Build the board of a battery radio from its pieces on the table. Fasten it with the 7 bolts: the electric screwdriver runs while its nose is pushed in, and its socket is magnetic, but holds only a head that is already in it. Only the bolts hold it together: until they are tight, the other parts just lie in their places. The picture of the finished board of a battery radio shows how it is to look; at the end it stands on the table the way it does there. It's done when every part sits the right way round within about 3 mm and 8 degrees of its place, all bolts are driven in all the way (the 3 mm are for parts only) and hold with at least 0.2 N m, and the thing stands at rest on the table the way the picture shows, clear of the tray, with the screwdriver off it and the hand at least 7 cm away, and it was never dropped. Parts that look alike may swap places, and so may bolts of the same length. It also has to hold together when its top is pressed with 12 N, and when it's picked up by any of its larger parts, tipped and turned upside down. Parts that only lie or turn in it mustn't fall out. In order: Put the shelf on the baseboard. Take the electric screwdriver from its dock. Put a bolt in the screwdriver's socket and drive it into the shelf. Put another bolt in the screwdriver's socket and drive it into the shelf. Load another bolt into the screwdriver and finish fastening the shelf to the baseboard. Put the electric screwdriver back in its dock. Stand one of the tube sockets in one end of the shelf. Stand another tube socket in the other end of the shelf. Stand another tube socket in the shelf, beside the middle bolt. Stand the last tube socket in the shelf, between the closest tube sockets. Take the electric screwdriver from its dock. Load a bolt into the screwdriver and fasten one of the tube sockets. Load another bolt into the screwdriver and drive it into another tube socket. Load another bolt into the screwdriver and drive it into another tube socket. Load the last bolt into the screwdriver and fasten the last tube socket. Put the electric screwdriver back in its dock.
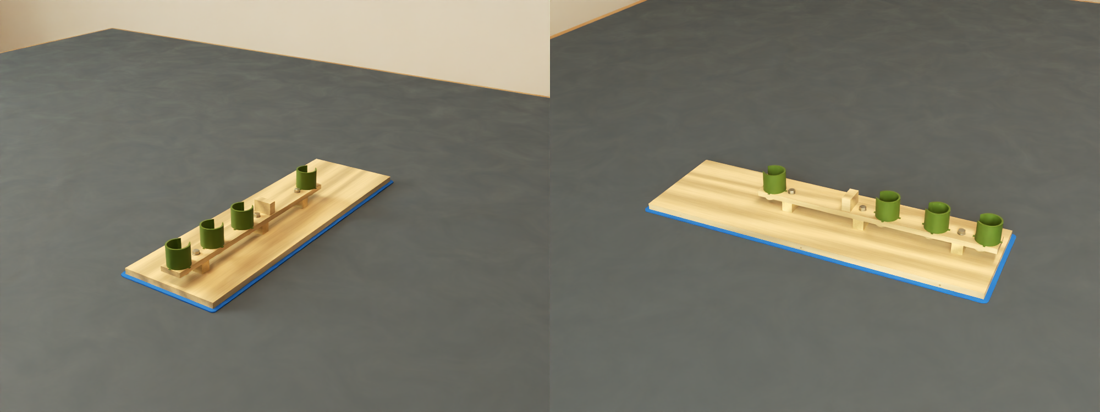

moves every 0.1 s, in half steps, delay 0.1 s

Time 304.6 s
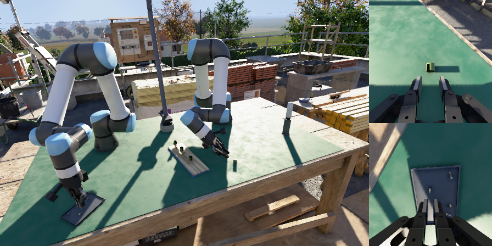C525 R387657404500600501415500552009 L547656479569571483478499403032

L500500500
R500500500
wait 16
R500502500 L502502501
R499506497 L507506498
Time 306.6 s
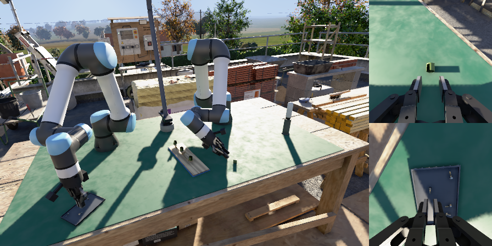C525 R387657404500600501415500552009 L547656479569571483478499403032

R499510497 L512510496
R497516497 L519518494
R497520497 L523524496
R497522497 L526524495
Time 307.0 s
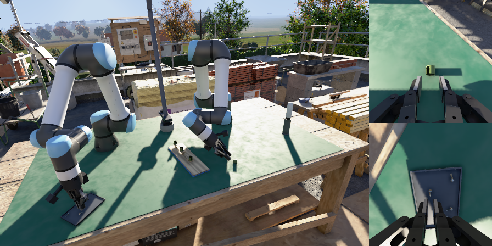C525 R387660404500600501415500552009 L550659479569571484478499402032

R499520497 L521520495
R501516498 L514516497500500500500
R501510498 L511512498
R500504500 L507506498
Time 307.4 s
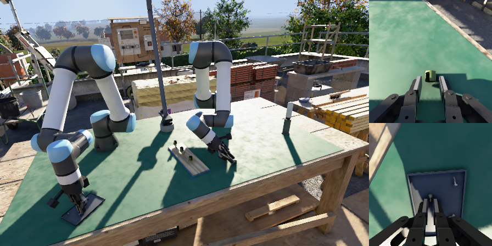C525 R386664403500600501415500552009 L554663478569571484478499402032

R500504500 L504504500500500500469
hold
R500502500500500500491 L500498500
L500492500
